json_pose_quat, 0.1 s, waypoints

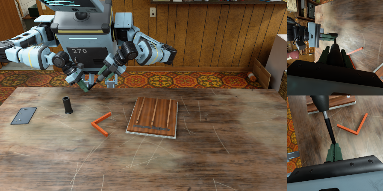R 444 52 915, 4 51 -86, 100 -9 -1, 2. L 456 161 1010, -7 -70 -71, 7 71 -71, 36. Base. Camera 1488 387 1587, -83 -1 -56, -1 100 0
{"right": {"position": [0.444, 0.052, 0.915], "rotation": [0.180, -0.714, -0.648, -0.194], "gripper": 0.002}, "left": {"position": [0.456, 0.161, 1.010], "rotation": [0.017, -0.045, -0.923, 0.381], "gripper": 0.036}, "base": [0.000, 0.000, 0.000]}

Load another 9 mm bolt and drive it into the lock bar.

{"right": {"position": [0.444, 0.053, 0.917], "rotation": [0.181, -0.712, -0.649, -0.196], "gripper": 0.000}, "left": {"position": [0.454, 0.159, 1.007], "rotation": [0.019, -0.045, -0.924, 0.380], "gripper": 0.000}}
